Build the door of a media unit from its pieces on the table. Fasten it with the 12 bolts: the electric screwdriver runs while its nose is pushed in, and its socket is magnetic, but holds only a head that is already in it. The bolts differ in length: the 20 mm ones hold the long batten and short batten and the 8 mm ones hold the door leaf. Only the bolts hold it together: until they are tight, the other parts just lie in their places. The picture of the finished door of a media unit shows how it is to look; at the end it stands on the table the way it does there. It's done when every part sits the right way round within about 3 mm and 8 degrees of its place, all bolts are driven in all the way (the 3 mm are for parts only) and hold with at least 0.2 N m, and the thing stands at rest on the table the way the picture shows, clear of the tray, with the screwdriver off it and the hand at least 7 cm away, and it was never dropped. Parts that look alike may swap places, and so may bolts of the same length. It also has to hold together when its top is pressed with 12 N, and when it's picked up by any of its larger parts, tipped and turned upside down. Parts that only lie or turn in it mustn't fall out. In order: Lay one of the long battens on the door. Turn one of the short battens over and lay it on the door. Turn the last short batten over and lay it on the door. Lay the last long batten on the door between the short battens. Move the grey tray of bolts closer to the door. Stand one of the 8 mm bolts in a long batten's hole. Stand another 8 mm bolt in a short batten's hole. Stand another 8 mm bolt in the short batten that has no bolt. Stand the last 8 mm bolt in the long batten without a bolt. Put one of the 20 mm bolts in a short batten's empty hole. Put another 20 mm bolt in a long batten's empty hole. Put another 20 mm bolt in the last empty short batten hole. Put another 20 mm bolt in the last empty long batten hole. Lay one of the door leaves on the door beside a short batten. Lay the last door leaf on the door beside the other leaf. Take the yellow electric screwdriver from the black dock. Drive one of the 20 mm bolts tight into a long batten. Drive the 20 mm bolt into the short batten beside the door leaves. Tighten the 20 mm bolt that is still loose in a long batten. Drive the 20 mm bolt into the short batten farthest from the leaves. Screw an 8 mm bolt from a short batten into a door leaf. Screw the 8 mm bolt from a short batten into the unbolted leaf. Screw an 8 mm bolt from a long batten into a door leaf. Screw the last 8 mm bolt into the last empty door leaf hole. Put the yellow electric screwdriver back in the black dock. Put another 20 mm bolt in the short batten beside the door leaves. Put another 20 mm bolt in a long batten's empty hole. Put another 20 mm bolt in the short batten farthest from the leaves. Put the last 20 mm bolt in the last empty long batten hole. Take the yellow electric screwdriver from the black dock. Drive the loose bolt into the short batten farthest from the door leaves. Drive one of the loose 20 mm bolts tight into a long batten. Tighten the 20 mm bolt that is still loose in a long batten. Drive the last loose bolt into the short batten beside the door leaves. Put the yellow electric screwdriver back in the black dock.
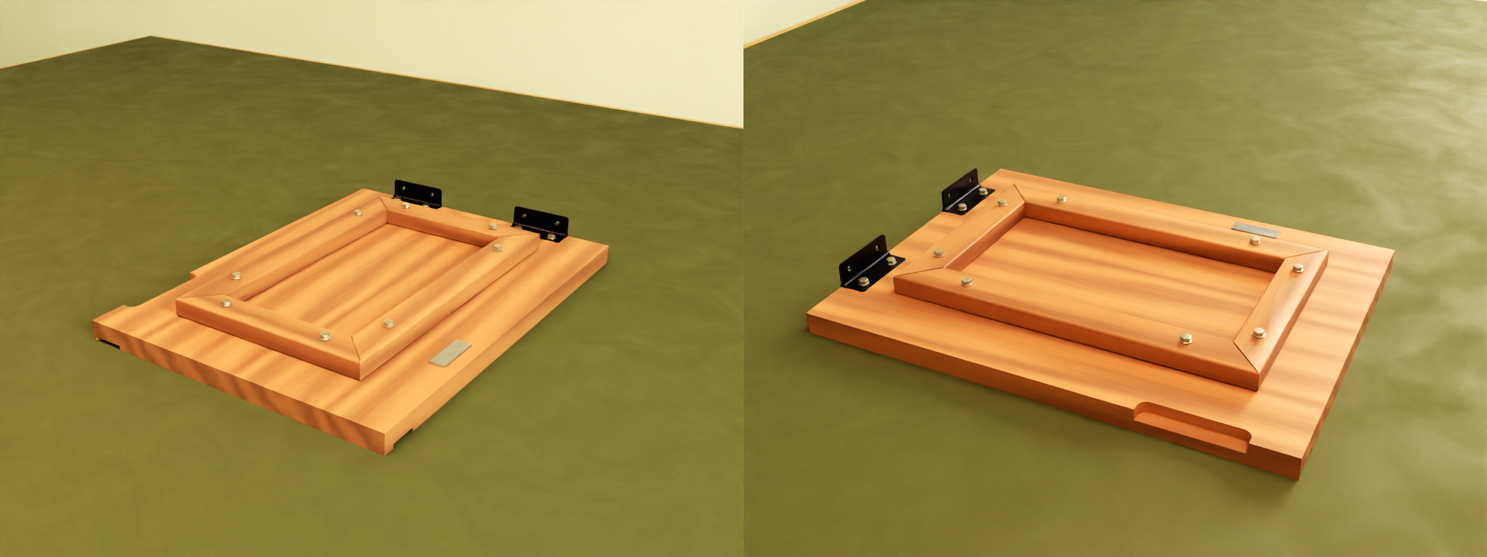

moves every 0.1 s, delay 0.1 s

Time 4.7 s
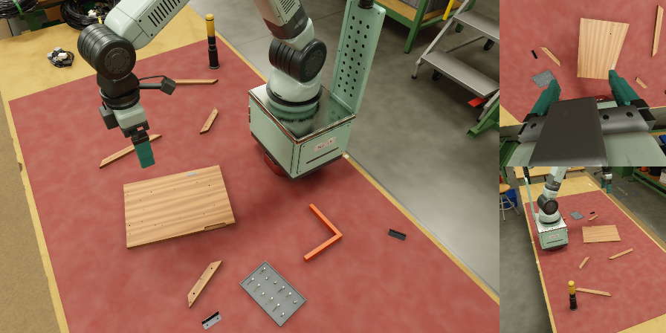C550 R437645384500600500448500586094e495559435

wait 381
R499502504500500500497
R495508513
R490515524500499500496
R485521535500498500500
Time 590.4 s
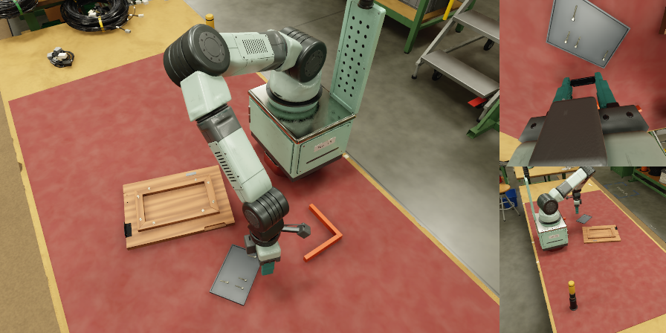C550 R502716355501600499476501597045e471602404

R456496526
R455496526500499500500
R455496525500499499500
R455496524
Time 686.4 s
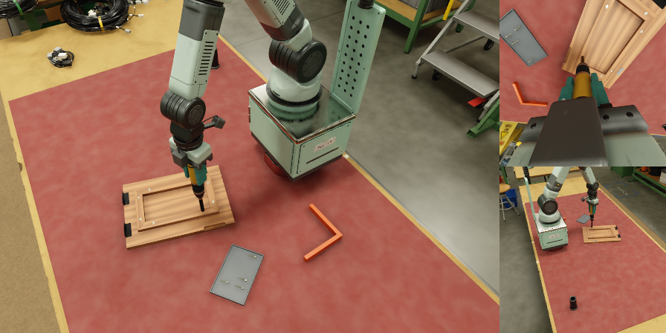C550 R461689400500600500421500561032e490562435

hold
R499503500
hold
hold
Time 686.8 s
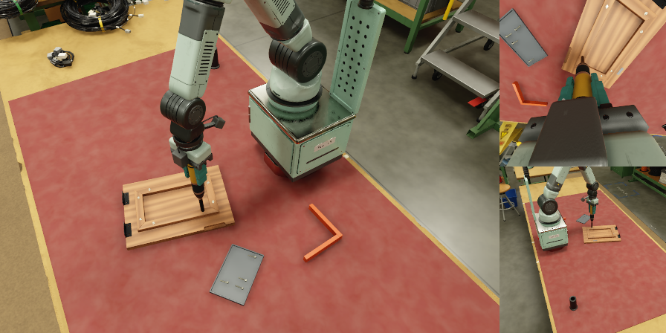C550 R461689400500600500421500561032e490562435

hold
R500503500
hold
hold
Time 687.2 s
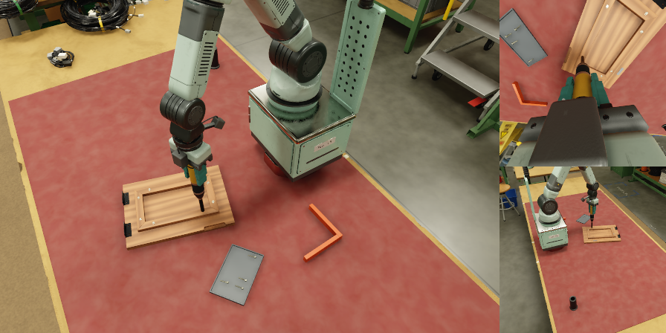C550 R461689399500600500421500561032e490562435

hold
hold
hold
hold
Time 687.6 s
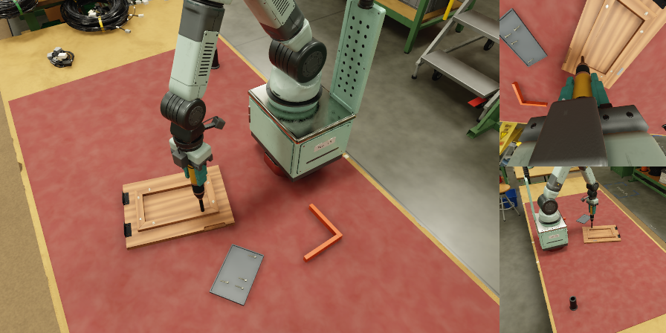C550 R461689400500600500421500561032e490562434

hold
hold
hold
hold
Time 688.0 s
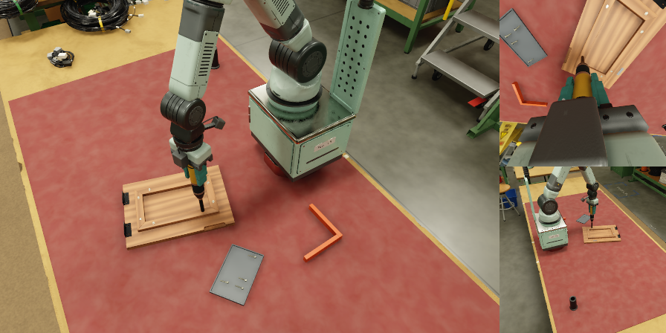C550 R461689400500600500421500561032e490562434

hold
R499503501
hold
hold
